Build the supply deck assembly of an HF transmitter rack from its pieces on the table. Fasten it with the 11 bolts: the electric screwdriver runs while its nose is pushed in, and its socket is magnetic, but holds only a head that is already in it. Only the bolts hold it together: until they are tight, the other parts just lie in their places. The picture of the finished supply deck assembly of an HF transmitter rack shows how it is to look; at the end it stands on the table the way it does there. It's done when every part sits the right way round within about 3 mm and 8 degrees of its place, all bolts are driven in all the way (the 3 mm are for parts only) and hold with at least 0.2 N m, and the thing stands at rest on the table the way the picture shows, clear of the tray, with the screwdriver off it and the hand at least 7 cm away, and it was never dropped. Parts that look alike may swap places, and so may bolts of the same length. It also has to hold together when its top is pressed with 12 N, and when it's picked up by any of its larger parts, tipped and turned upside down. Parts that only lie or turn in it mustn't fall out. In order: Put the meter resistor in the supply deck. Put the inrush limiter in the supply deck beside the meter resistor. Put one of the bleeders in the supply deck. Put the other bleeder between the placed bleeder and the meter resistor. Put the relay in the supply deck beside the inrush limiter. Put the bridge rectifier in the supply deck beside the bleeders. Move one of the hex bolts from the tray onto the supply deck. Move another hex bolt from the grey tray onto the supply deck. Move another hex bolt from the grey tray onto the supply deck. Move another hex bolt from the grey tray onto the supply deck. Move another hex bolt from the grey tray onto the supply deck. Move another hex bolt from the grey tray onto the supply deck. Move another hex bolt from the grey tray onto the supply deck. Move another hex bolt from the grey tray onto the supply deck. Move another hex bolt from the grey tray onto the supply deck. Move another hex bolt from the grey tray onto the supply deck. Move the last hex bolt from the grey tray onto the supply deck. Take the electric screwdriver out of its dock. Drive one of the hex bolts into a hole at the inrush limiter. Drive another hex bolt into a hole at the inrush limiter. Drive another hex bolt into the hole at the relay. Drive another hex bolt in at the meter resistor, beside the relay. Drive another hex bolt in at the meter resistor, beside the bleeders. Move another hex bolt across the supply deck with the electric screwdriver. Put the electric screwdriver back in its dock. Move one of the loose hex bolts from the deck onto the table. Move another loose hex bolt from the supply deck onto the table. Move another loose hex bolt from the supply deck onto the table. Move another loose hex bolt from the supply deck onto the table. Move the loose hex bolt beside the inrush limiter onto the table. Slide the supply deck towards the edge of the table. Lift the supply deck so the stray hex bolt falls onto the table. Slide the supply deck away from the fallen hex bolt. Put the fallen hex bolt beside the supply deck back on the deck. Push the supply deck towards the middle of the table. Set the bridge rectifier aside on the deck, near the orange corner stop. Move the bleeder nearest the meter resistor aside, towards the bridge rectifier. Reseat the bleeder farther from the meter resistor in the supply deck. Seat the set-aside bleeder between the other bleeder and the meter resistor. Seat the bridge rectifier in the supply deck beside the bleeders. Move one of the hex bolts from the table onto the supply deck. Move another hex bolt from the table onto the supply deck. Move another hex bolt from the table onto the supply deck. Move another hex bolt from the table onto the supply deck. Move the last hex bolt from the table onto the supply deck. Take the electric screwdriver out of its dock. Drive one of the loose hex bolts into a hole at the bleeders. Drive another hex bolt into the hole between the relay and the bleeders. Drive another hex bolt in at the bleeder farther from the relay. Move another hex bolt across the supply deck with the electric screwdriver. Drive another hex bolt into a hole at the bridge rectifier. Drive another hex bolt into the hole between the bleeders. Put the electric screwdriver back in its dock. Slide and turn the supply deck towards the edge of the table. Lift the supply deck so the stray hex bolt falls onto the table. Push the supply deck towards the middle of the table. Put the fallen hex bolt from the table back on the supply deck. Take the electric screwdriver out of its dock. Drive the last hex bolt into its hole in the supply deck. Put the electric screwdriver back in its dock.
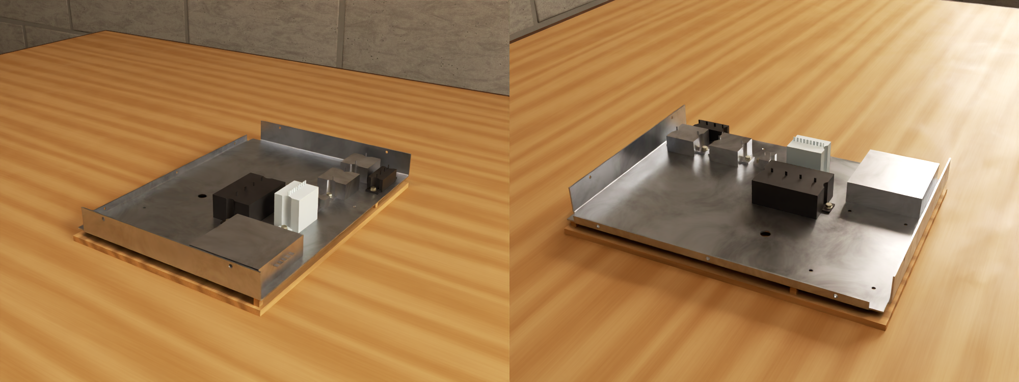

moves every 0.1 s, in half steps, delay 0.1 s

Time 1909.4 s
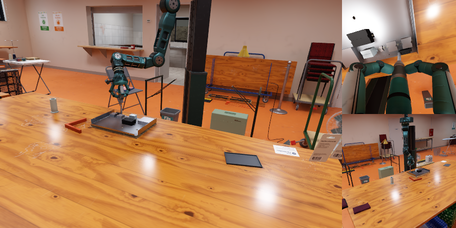C520 R428594568503600501462500592024t500479634i518511634m483510633e479537612

Ri483500491m514485486
R497502503i483500490m514485486
Ri483500490m514485486
R499502498i483500490m514485486
